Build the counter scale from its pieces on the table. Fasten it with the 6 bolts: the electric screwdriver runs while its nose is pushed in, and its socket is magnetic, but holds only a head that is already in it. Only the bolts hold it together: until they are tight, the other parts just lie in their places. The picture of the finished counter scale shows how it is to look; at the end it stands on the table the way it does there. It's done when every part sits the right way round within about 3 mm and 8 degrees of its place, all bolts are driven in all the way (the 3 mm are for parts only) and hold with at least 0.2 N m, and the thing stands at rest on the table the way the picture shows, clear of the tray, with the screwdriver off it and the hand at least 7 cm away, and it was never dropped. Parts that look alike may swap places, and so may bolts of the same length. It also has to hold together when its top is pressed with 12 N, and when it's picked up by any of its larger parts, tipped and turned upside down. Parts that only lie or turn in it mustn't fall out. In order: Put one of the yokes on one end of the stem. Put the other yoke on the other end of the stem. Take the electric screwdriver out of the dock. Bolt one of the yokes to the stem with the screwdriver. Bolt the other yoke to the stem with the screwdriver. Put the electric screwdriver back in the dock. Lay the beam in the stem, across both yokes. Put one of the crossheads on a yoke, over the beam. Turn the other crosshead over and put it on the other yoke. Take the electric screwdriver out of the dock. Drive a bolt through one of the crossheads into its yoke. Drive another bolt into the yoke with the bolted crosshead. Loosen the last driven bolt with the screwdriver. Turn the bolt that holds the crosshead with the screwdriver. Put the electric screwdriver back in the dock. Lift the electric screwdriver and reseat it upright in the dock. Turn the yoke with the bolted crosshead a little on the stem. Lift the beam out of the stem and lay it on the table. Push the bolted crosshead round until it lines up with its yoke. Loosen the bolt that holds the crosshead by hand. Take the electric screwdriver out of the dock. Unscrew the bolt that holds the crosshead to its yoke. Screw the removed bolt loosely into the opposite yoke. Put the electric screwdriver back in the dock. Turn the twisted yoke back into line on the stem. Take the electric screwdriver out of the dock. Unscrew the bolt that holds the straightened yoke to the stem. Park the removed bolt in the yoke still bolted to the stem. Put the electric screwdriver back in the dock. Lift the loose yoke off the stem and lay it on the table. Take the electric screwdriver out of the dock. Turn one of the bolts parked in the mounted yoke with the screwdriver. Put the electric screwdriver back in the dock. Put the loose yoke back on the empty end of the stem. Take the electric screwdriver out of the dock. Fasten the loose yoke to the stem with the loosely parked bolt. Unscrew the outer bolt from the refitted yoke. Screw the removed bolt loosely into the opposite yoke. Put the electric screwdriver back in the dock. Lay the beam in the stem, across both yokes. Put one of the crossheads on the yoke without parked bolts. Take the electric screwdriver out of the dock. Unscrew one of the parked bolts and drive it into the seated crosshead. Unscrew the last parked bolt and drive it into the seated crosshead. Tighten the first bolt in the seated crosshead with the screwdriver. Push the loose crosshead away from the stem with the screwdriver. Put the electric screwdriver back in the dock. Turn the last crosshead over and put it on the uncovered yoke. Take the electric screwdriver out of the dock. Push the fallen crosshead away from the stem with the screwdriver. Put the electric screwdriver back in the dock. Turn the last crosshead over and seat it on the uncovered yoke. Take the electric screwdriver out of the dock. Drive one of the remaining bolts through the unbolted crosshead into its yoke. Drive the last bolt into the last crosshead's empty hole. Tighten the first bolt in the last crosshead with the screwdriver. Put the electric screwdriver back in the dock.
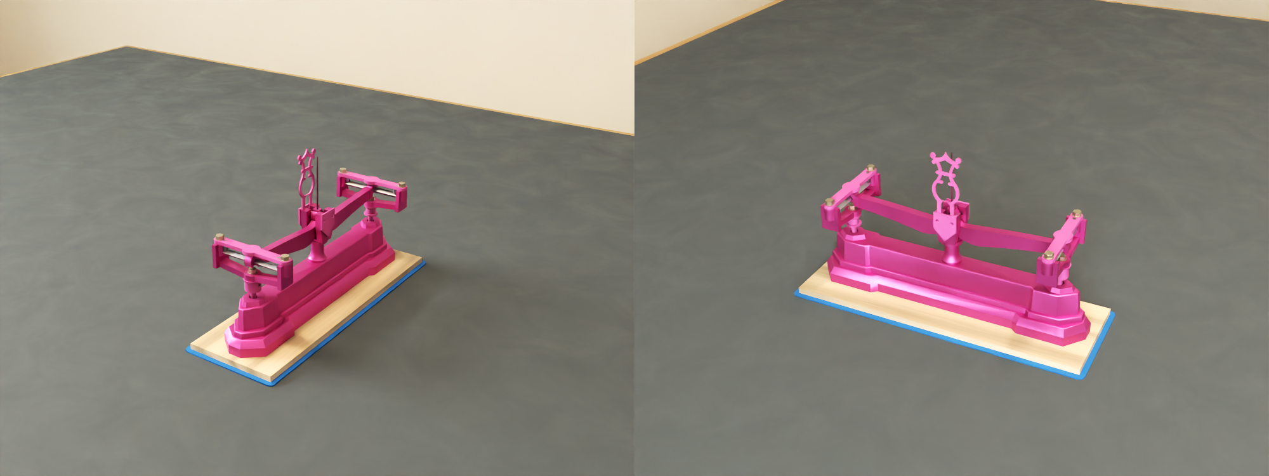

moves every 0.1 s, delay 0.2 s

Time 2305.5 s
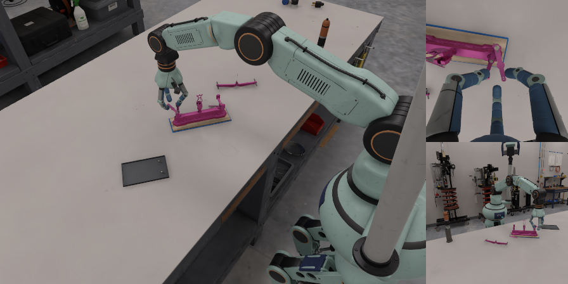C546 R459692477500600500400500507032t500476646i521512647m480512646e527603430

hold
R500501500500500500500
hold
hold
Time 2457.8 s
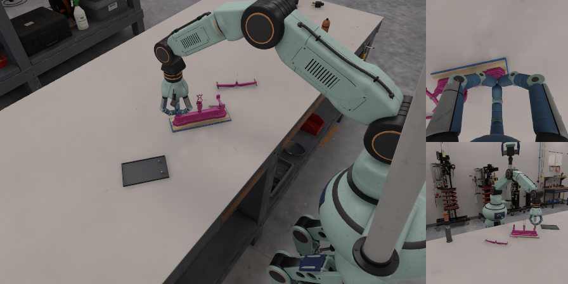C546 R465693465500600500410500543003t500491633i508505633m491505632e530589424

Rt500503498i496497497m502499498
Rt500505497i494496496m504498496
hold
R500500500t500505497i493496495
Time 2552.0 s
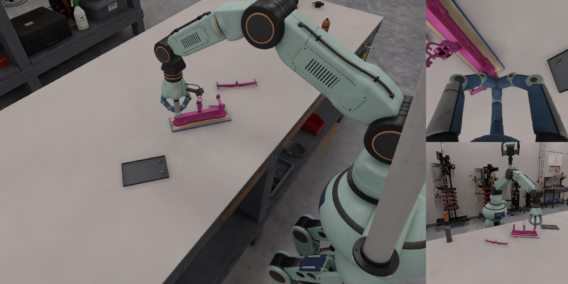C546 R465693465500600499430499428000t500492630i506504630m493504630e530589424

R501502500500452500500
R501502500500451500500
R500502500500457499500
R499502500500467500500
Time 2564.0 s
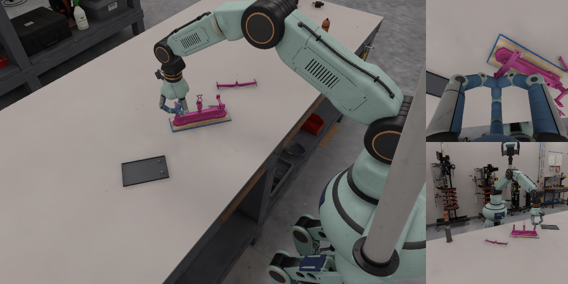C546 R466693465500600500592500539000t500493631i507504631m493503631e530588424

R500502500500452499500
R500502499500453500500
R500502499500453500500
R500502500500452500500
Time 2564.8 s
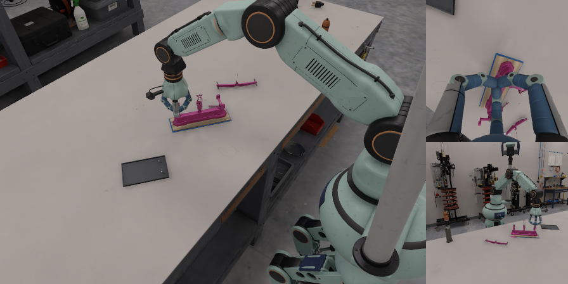C546 R465693464499600500474500597000t500493631i507504631m493503631e530588424

R500502500500451500500
R501502500500452500500
R501502500500452500500
R500502501500452500500
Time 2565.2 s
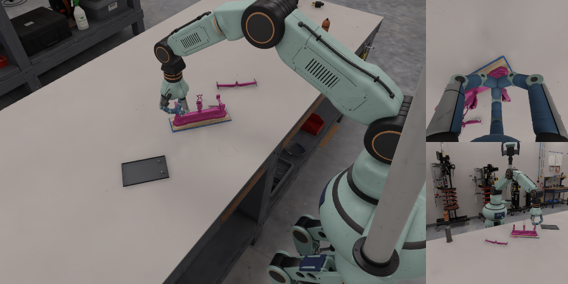C546 R465693464499600500416500554000t500493631i507504631m493503631e530588424

R499502501500452500500
R499502500500452500500
R499502500501452500500
R499502500501452500500
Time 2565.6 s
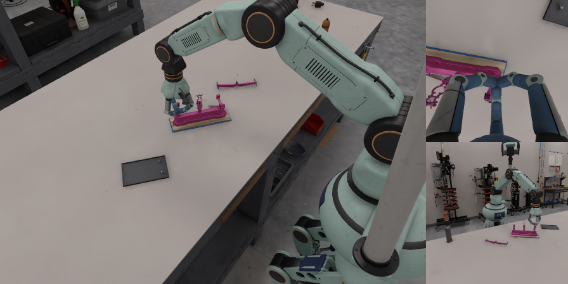C546 R465693465499600499400499494000t500493632i507504631m493503631e530588424

R500502499500453499500
R500501499500453499500
R499501500500453500500
R499501500500452500500
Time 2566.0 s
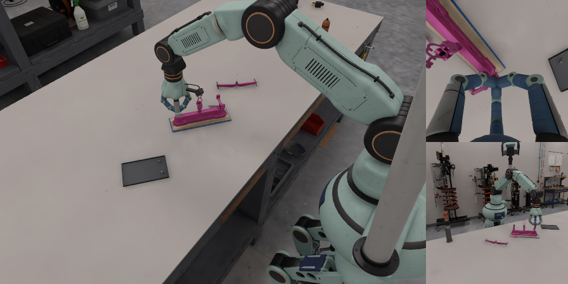C546 R465693465500600499435500424000t500493632i507504631m493503631e530589424

R500501500500452500500
R500501499500453500500
R500502499500461500500
R500502499500471500500
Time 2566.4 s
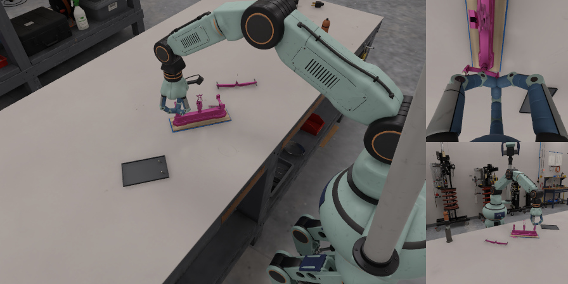C546 R465693465500600499494499400000t500493632i507504631m493503631e530589424

R500502499500484500500
R500502499500494500500
hold
hold
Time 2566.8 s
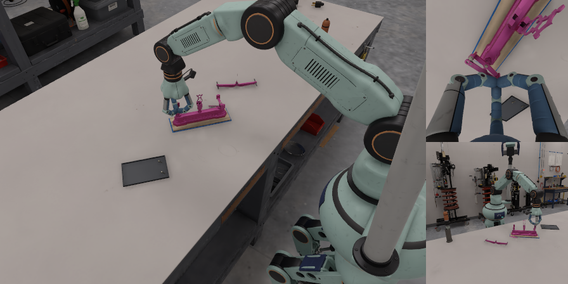C546 R465693465500600499539499408000t500493632i507504631m493503631e530589424

hold
hold
hold
hold
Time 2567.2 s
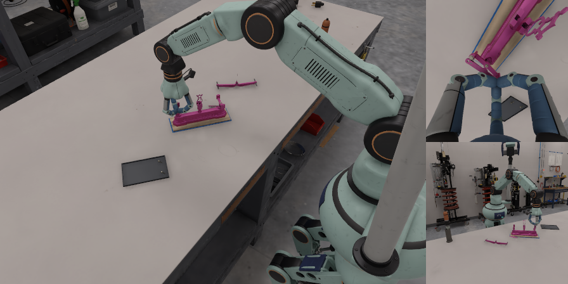C546 R465693465500600499539499408000t500493632i507504631m493503631e530589424

Rt500503498i495498497m505499497
Rt500498499i500500499m500501499
Rt500494500i505503501m495504501
R500501500t500493501i506504502m494505502
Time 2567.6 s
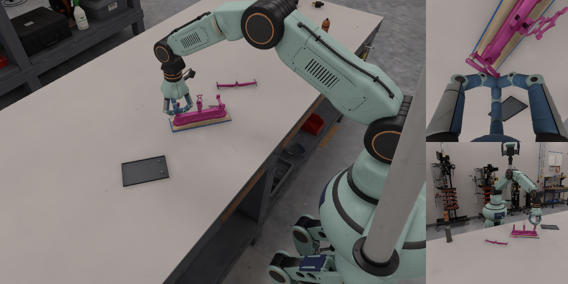C546 R465693465500600499539499408000t500492632i507504631m493503631e530589424

hold
hold
hold
R500499500
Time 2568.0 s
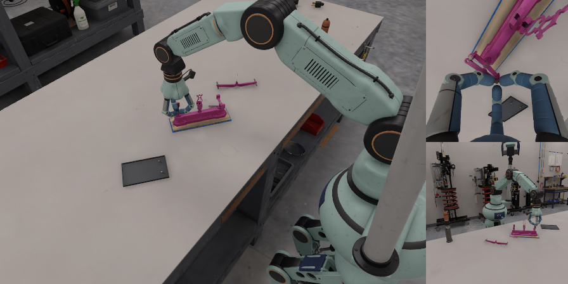C546 R465693465500600499539499408012t500486632i512507632m488507632e530589424

R500498500t500499501
R500497500
R500497500
R500497500
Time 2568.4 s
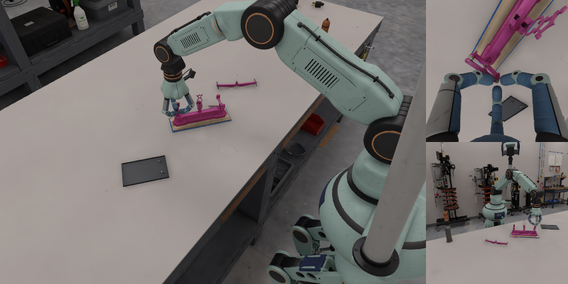C546 R465693465500600499539499408014t500485633i513507632m487508632e530589424

Rt500501499
hold
hold
hold
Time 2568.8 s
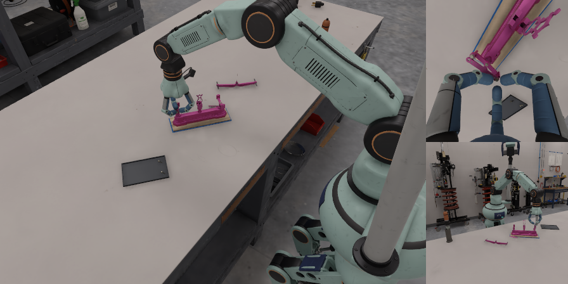C546 R465692465500600499539499408014t500485632i513507632m487508632e530588424

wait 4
R500500500500506500500
R501500500500516500500
R501499500500528500500
R500499500500540500500
R500500500500545500500
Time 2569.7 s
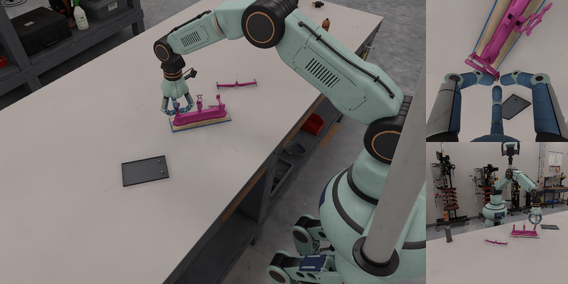C546 R465692465500600499528499404014t500485632i513507632m487508632e530588424

R500500500500547500500
R500500500500547500500
R500500500500547500500
R500501500499548500500
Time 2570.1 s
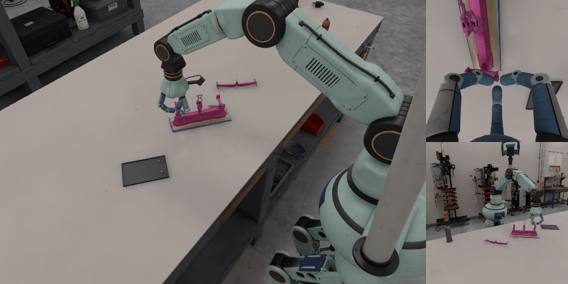C546 R465692465500600500455500411014t500485632i513507632m487508632e531588424

R500500500499548500500
R500500500500547500500
R500500500500547500500
R500500500500547500500
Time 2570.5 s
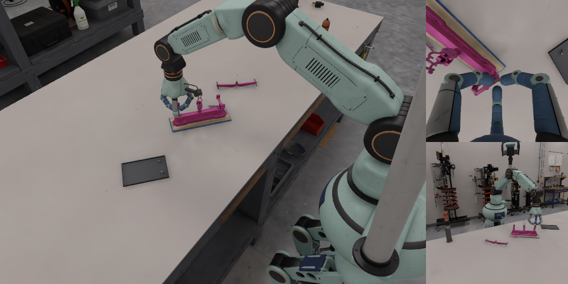C546 R465692465500600499407499463014t500485632i513507632m487508632e531588424

R500500500500547500500
R500500500500548500500
R500500500500547500500
R500500500500547500500
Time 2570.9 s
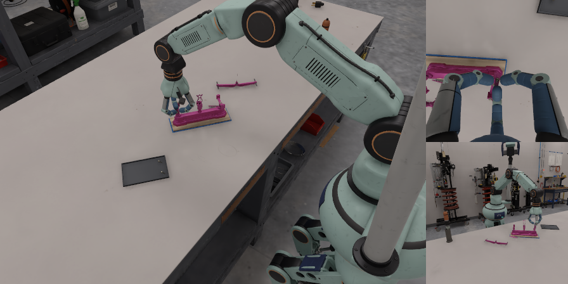C546 R465692465500600500403500525014t500485632i513507632m487508632e531588424

R500500500500547501500
R500500500500547501500
R500500500499548500500
R500500500499547500500
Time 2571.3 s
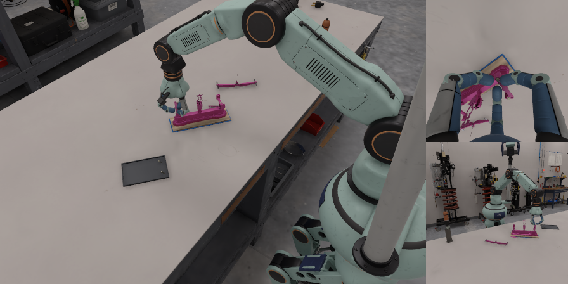C546 R465692465500600500451499587014t500485632i513507632m487508632e531587424

R500501500500547500500
R500500500500547500500
R499500500500547500500
R500500500500547500500
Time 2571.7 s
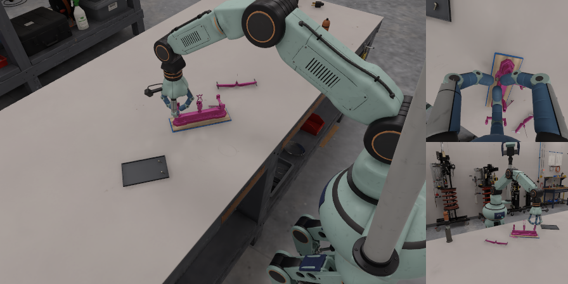C546 R465692465500600500522500598014t500485632i513507632m487508632e530588424

R500500500500547500500
R500499500500547500500
R500500500500546500500
R500500500500541500500
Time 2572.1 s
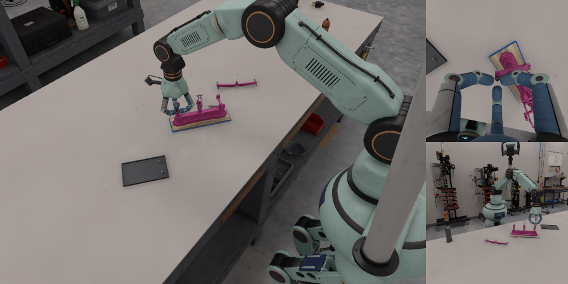C546 R465692465500600500581500559014t500485632i513507632m487508632e530588424

R500501499500532500500
R500501499500519500500
R500500500500508500500
hold
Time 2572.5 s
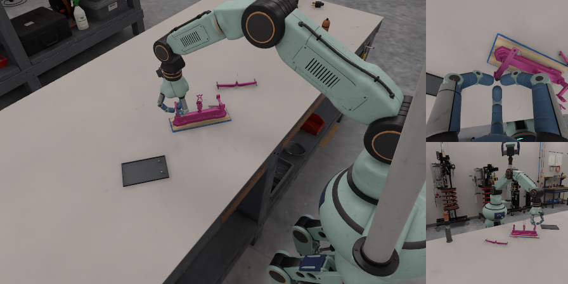C546 R465692464500600500600500508014t500485632i513507632m487508632e530588424

hold
hold
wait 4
R500502500
R500503500
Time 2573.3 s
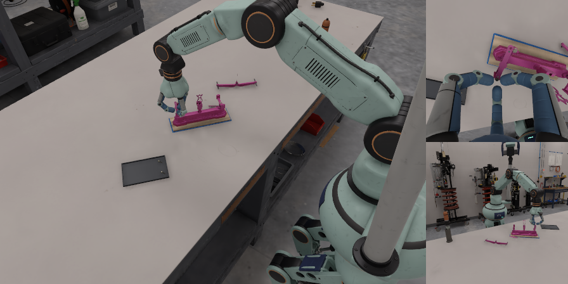C546 R465692464500600500600500504014t500485632i513507632m487508632e530588424

hold
R500501501
hold
R500501500
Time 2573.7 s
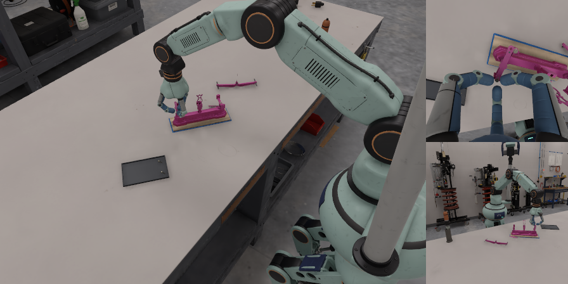C546 R465693465500600500600500504014t500485632i513507632m487508632e530589424

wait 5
Rt500502500i498499500m502499500
Rt500502499i497498498m502498498
Rt500504498i495497497m505497497
Rt500505497i493496495m507496495
Rt500503499i496498498m504498498
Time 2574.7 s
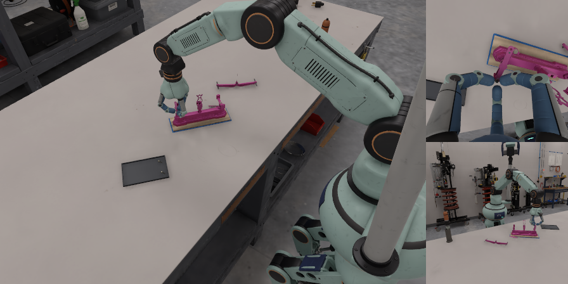C546 R465693465500600500600500504009t500487632i511506632m489506631e530589424

Rt500502500i497498499m503498499
Rt500502500i497498499m504498499
Rt500503499i496498498
Rt500502500i497499499m503499499
Rt500503499i496499498m504498498
Ri495498497m505498497
Rt500503498m505497497
Ri494498497
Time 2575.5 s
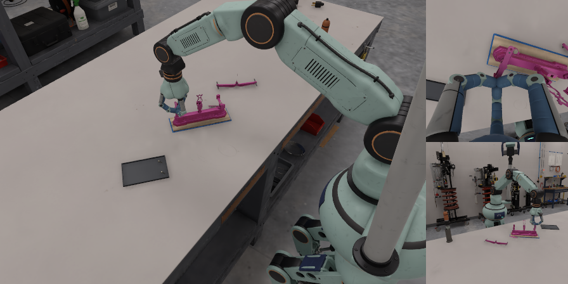C546 R465693465500600500600500504000t500492631i507503631m493503631e530589424

Rt500503498
hold
Rm506497497
Ri494498497
Rt500504498
R500501500
hold
R500502500m506497496
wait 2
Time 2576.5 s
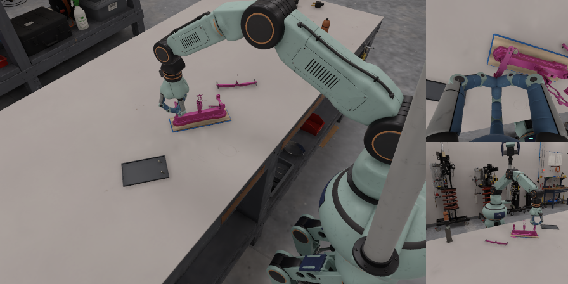C546 R465693465500600500600500504000t500492631i507503631m493503631e530589424

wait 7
R500502500500499500500
R500502500500491500500
R501502500500480500500
R501502500500468500500
R500502500500458500500
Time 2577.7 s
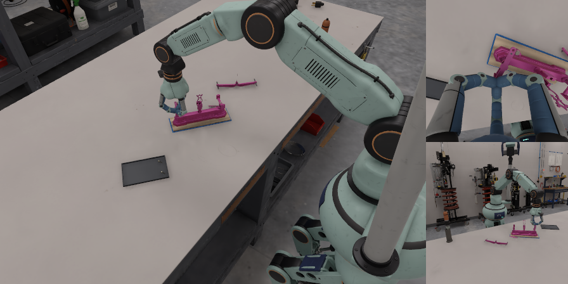C546 R465693465500600500599500514000t500492631i507503631m493503631e530589424

R500502500500453500500
R500502500500452500500
R501502500500453500500
R501502500501452500500
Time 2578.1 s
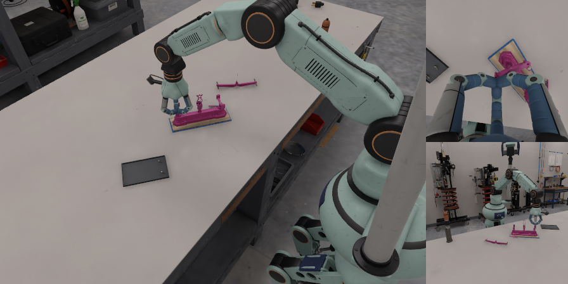C546 R465693465500600500565500576000t500492631i507503631m493503631e530588424

R500502500501452500500
R500502500500452499500
R500502500500452499500
R500502500500453500500
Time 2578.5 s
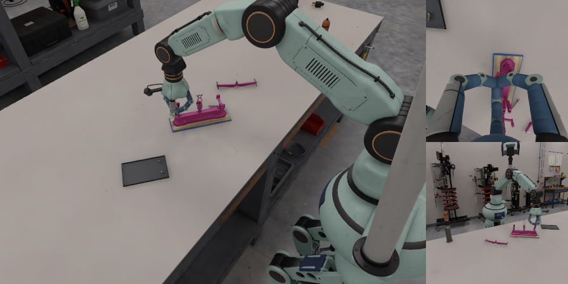C546 R465693465499600501507500600000t500492631i507503631m493503631e530588424

R500502500500453500500
R500502500500452500500
R500502500500452500500
R500502500500452500500
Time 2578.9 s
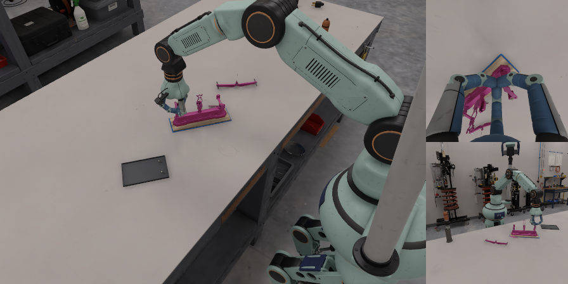C546 R465693465499600500440500580000t500492631i507503631m493503631e530588424

R500502500500452499500
R500502500501452499500
R500502500500452500500
R500502499500452500500
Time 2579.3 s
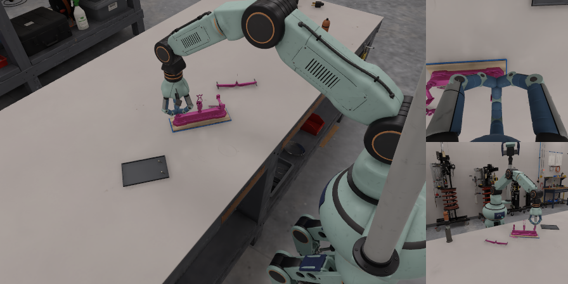C546 R465693465500600500402500520000t500492631i507503631m493503631e530588424

R500502499500452500500
R500502499500452500500
R500502500500453500500
R500502500500452500500
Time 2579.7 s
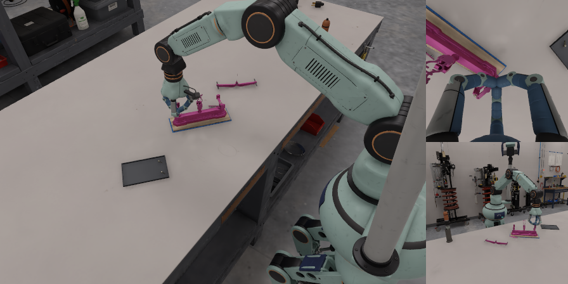C546 R465693464500600499418499442000t500492631i507503631m493503631e530588424

R500502500500452500500
R500502500501452500500
R500502500501453500500
R500502499500453500500
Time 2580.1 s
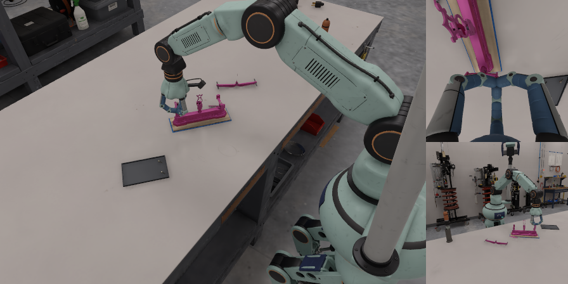C546 R466693465500600499477499403000t500492631i507503631m493503631e530588424

R500502499500461499500
R500502500500472500500
R500502499500484500500
hold
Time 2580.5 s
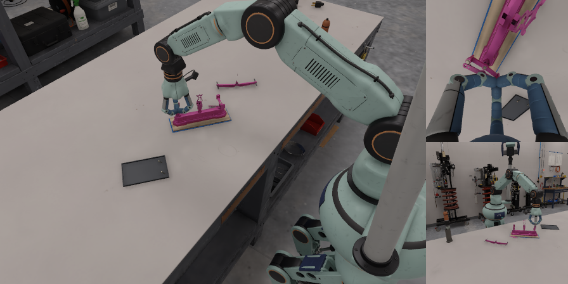C546 R465693465500600499534499406000t500492632i507502631m493503631e530589424

hold
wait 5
R500501500t500501498i498500498m502500498
Rt500496500i503503500m497503500
Rt500493501i506505501m494504501
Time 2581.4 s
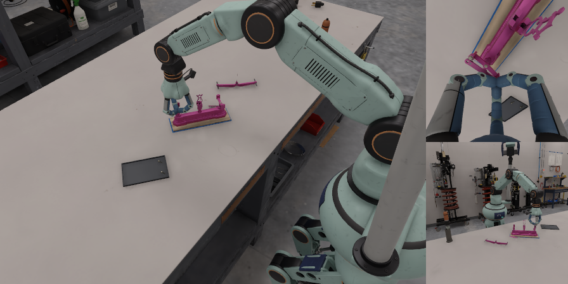C546 R465693465500600500538500408000t500492631i507503631m493503631e530589424

Ri506504502
Rm496502502
hold
R500499500
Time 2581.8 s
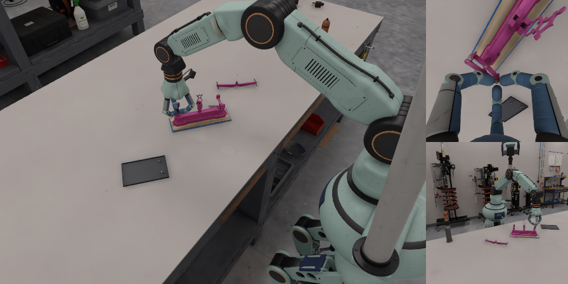C546 R466693465500600499538499408013t500485632i513507632m488507632e530589424

R500498500
R500497499
R500497499
R500497500
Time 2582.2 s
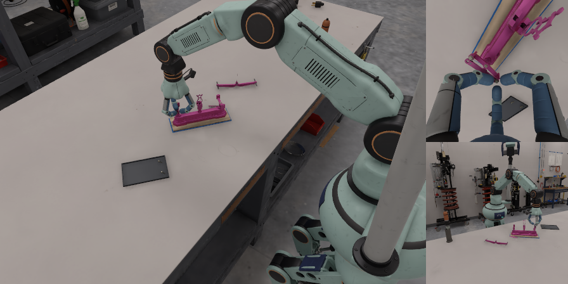C546 R466693465500600499538499408014t500485632i513507632m487507633e530589424

hold
R501499500
hold
hold
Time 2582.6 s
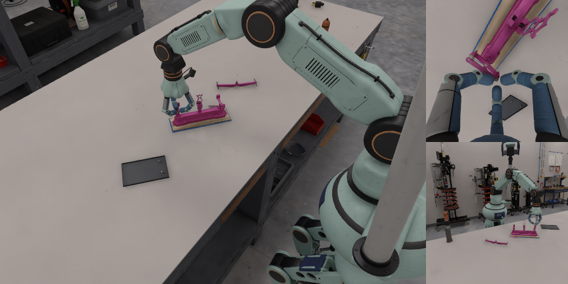C546 R466692464500600499538499408014t500485632i513507632m487507633e531588424

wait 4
Rt500496500i503502500m497502500
R500498500m496502500
R500496501m497502500
R499494501500508500500t500495500i505503500m495503500
R499494500500518500500
